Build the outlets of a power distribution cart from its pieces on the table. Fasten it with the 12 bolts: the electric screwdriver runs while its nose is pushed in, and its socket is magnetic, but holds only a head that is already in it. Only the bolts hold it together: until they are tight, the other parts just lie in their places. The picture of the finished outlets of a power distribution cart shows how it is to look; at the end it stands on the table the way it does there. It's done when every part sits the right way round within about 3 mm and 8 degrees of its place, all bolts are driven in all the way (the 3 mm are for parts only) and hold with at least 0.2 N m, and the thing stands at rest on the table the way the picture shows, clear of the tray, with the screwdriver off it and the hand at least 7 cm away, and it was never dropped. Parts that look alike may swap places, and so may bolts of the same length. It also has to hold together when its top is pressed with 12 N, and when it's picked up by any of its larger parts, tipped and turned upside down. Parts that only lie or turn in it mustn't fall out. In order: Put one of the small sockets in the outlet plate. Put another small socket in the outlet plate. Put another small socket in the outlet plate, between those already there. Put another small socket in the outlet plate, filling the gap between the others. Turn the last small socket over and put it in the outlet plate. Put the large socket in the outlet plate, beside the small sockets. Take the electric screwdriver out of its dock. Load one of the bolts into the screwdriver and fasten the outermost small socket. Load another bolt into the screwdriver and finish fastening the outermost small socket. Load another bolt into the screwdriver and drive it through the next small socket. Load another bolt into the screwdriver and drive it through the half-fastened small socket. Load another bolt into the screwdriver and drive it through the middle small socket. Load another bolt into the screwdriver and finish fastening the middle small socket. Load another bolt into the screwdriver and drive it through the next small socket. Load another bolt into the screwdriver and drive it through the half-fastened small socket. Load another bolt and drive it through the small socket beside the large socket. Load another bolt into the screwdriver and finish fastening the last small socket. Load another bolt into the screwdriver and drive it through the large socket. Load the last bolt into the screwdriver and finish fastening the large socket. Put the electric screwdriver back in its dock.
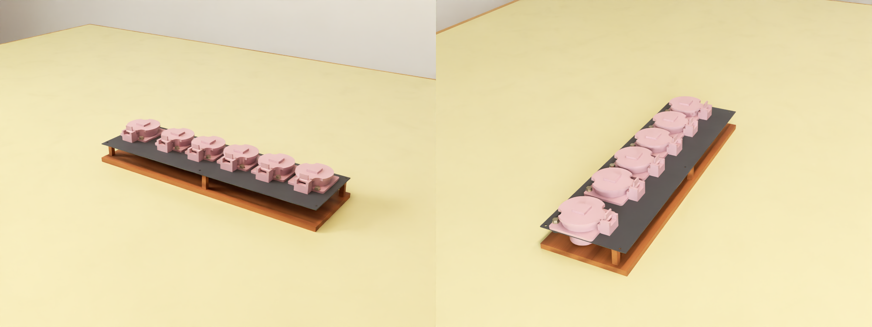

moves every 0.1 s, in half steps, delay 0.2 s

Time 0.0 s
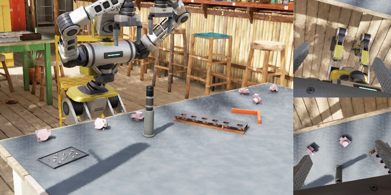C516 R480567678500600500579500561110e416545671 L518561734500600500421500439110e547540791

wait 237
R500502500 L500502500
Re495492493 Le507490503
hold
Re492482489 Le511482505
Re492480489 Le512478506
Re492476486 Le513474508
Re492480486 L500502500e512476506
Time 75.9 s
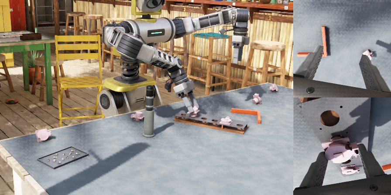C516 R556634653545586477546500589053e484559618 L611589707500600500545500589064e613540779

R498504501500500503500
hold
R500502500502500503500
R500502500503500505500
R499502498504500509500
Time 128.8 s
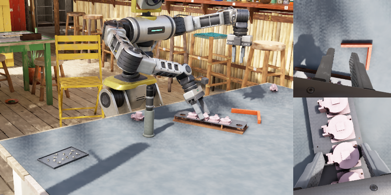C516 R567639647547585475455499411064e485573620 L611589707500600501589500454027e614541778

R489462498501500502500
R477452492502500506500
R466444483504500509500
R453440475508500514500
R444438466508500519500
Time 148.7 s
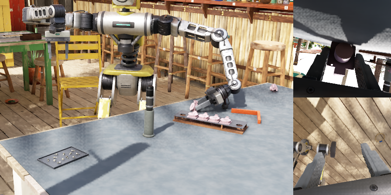C516 R397589700500600499402500481064e351544755 L560642690412545484517499402044e595566748

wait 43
L503498500
L506494501
L516484501
L525474504502500499476
L525464504501500492500
L520454503503500480500
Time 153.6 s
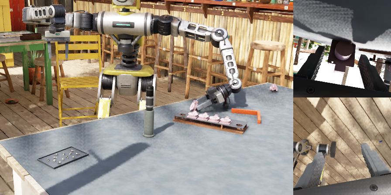C516 R397589699500600499402500481064e351544755 L562641690412545484517499402059e595565748

L506446501507500468500
L493444500510500459500
L483452497511500450500
L482466496511500443500
L482482496511500443500
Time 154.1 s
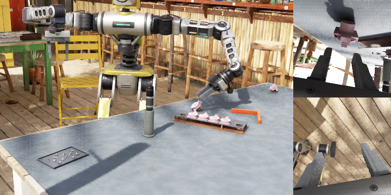C516 R397589700500600499402500481064e351544755 L565628691425564487517500401035e600557760

L483492497511500443500
L483498497511500443500
L485498496511498443500
L484500494511498443500
L484500494510498441500
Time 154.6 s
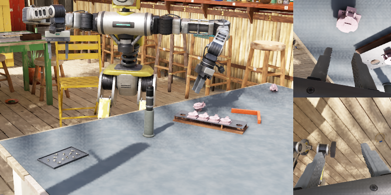C516 R397589700500600499402500481064e351544755 L560623690468595495517500401035e600555760

L483500497510500441500e467498416
Re500500500 L483500497511500443500
L483500497512500445500e448500407
L483498497511498446500
L488496496509500450500
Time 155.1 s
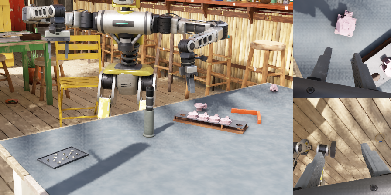C516 R397589699500600499402500481064e351544755 L555622689521598504518500402035e592556739

L496506501509500457500e445504436
L503510500505500469500
L510512500503500483500e478496479
L511514502503500493500
L510514503
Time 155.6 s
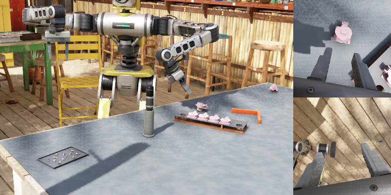C516 R397589700500600500402500481064e352545754 L553623689559580510518499402035e578557721

L506508501500500500500
hold
hold
hold
hold
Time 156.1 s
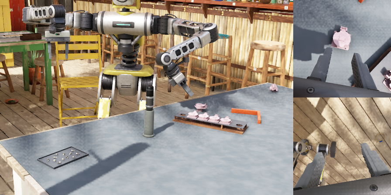C516 R397589700500600499402500481064e351544755 L555626689562578511518500402035e577556720

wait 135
L500500500501502502500
L502500499504506502537
L506500501509514509500
L510500503513522515500
L512498504518532522500
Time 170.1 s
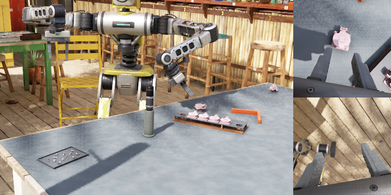C516 R397589699500600499402500481064e351544755 L555626689561578511516501401037e577556721

L514498502523540525500
L516500501524546527500
L516500501521548527500
L515498504519548526500
L515498504517550527500
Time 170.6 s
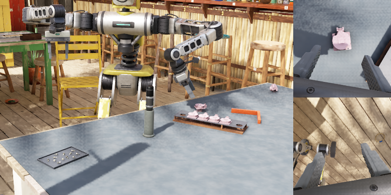C516 R397589699500600499402500481064e351544755 L558625690548587509483519403072e585555729

L515498504514550527500
L516498506513550525500
L516498506510552525500
L517498503509554526500
L516498501506554525500
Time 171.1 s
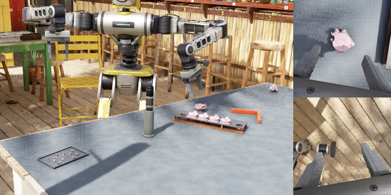C516 R397589699500600499402500481064e351544755 L563625691528596505437522426072e593554741

L514498502505552524500
L512502504502548520500
L512510504500544517500
L510518503499532513500
L507526503499518508500
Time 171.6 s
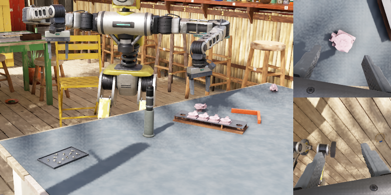C516 R397589700500600499402500481064e351544755 L567625691507600501406507466072e597554752

L504524499498508504500
L502516499
hold
L500502500
hold
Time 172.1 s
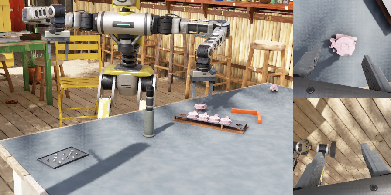C516 R397589699500600499402500481064e351544755 L568630692500600500402500482072e598555754

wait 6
L500502500
L500506500
L500516500501502502500
L500526500
L500532500
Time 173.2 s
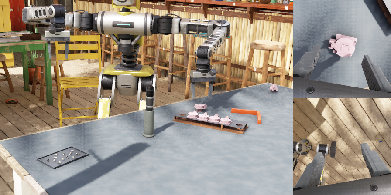C516 R397589700500600499402500481064e351544755 L568631692500600500402500482072e598555754

L500534500
L500532500
L500528500
L501520502
L500512503
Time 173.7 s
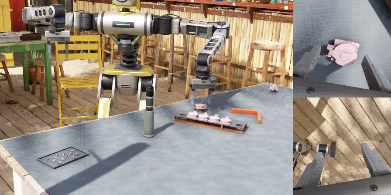C516 R397589699500600499402500481064e351544755 L568640692500600500402500483072e597557752

L498506501
hold
hold
L500500500498500501460
L500500500498500501460
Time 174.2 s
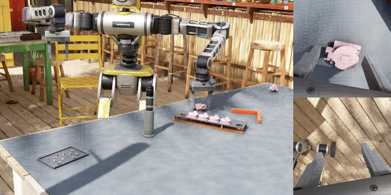C516 R397589699500600499402500481064e351544755 L568642692500600500402500483072e597557751

L500500500500500500460
L500500500500500500490
L500500500500500500490
L500500500500500500490
hold
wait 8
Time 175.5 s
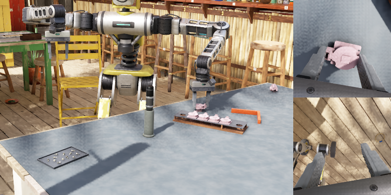C516 R397589699500600499402500481064e351544755 L568642692499600499402499483053e597557751

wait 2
L500498500
L502494499
L500484497500498500500
L497474495500496500500
L489466488500490500500
L481464474500480500500e492488479
L471468459502468499500
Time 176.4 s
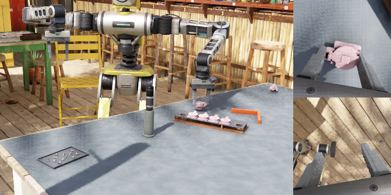C516 R397589700500600499402500481064e351544755 L568638691499600499402499480053e597557752

L459476443502456499500
L453482433500450500500e469496432
L450482430500446500500
L451482432500446500500
L450484433500446500500
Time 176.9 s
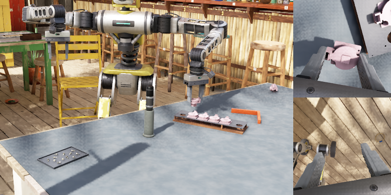C516 R397589699500600499402500481064e351543755 L558631677500600500416500446053e592555740

L454490439500450500500e454494442
Re502508499 L461500449498456501500
L473510462497468500500e468502466
L485518479499480498500
L491516487
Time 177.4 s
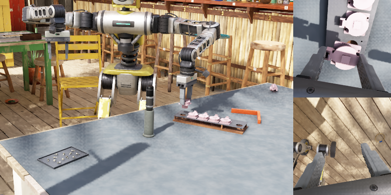C516 R397589700500600499402500481064e351544755 L546629662500600500448500414053e580555723

L496520498500498500500
L499510498
hold
hold
hold
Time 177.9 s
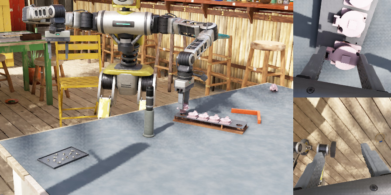C516 R397589700500600499402500481064e351544755 L544633659500600500454500411053e576556720

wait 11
L500500500499500498500
L500502500495500493500
L500506500494500487500
L499508498490500483500
L497508500489500481500
L496506501491500484500
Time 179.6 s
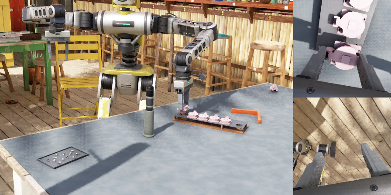C516 R397589700500600499402500481064e351544755 L544633659507600496454500411053e576555720

L498506501495500489500
L501508502498500494500
L500508500
L498504501
L498502501501500502500
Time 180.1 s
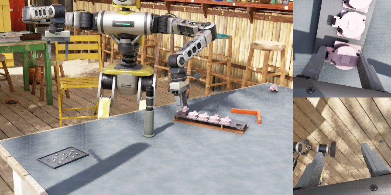C516 R397589699500600499402500481064e351544755 L543635659517598490454499411053e575555718

L498502501502500503500
L498502501502500503500
L498502501502500506500
L500502500504500509500
L502504499506500513500
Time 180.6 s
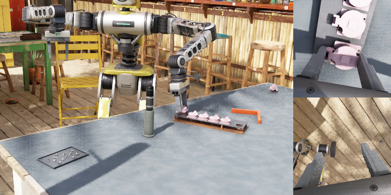C516 R397589699500600499402500481064e351544755 L543636659515598491454499411053e574556718

L502504499506500513500
L500504500506500513500
L500504500505500511500
L500508500504502509500
L500510500505502507500
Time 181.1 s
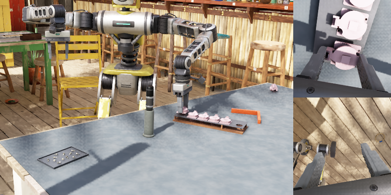C516 R397589699500600499402500481064e351544755 L544637659504600497454499411053e575557719

L498510501502500503500
L498510501
L498512501
L498514501
L498512501
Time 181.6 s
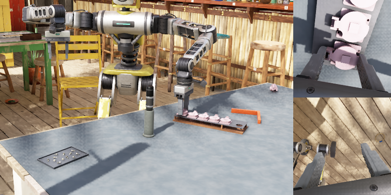C516 R397589699500600499402500481064e351544755 L544639659501600499454499411053e575559719

L498512501
L500500500
hold
hold
hold
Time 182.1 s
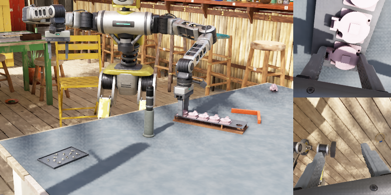C516 R397589699500600499402500481064e351544755 L544640659501600499454500411053e575559719

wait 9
L498500501500500500514
L498500501500500500511
hold
hold
hold
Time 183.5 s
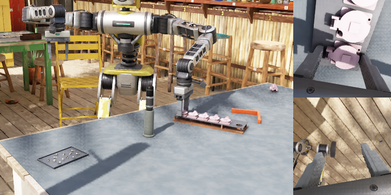C516 R397589699500600499402500481064e351544755 L543640659501600499453499411064e575559719

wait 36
L500498500
L500494500
L500482500
L500468500
L502452506
L502436516
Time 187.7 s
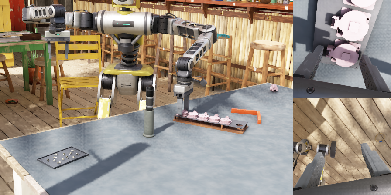C516 R397589699500600499402500481064e351544755 L544637659501600499453499411064e575558719

L501424526
L500416534
L500412542503500500500
L502412545
L507410544
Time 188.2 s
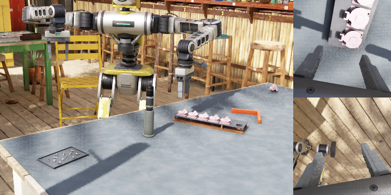C516 R397589699500600499402500481064e351544755 L544618666501600499454499411064e581552725

L508408543
L506416540e518474529
L504428534
L503448525503500500500
L503470515
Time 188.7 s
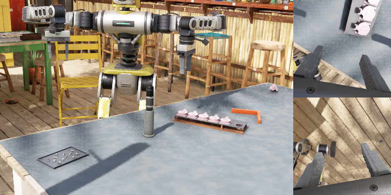C516 R397588699500600499402500481064e351543755 L546594677500600499454499411064e588545734

L502486506
L500496503
hold
hold
hold
hold
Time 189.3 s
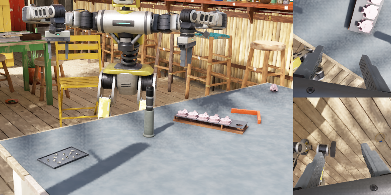C516 R397589700500600499402500481064e351543755 L546588680500600500454500411064e590543736

R502500499 L503500500 B500500503
R507500495500498500500 L508500504500498500500 B500500509
R513500491500496500500 L517500510500496500500 B500500517
R520500486500494500500 L523500515500494500500 B500500526
R523500484500494500500 L526500519500494500500 B500500534
R526500484500494500500 L525500521500494500500 B500500540
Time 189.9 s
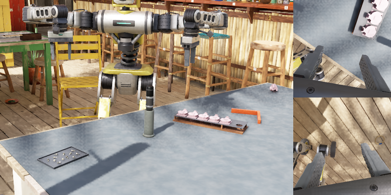C516 R402589695500600499403500476064e353543750 L553588684500600500459500409064e592544741

R527500486500494500500 L524500520500494500500 B500500547
R525500487500494500500 L522500521500494500500 B500500553
R524500488500494500500 L521500522500494500500 B500500559
R521500492500494500500 L518500522500494500500 B500500565
R523500494500494500500 L516500518500494500500 B500500570
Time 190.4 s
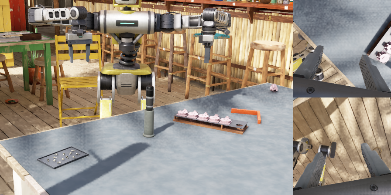C516 R428589682500600500411500454064e367542726 L576588706500600500481500402064e602546768

R521500495500494500500 L513500518500494500500 B500500574
R517500496 L510500517500496500500 B500500577
R513500498497496500500 L509500516500496500500 B500500579
R512500499 L506500513 B500500581
R510498500500498500500 L503500510 B500500583
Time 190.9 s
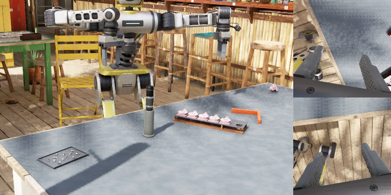C516 R466589673500600500430500428064e395542698 L599588743500600500513500401064e604547809

R508498501 L501500509500498500500 B500500584
R506500501500498500500 L502500506 B500500583
R500500500 B500500582
R496500498 L499500496 B500500580
R493500497500502500500 L500500493500502500500 B500500577
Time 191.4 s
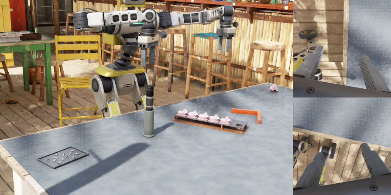C516 R506589678500600500458500409064e431542678 L609588787500600500545500411064e592548851

R492500496 L500500490 B500500574
R489500495499504498500 L501500487500502500500 B500500570
R488500494 L501500484500504500500 B500500565
R487500492500504500500 L503500483 B500500560
R483500490500504500500 L505500479501504502500 B500500554
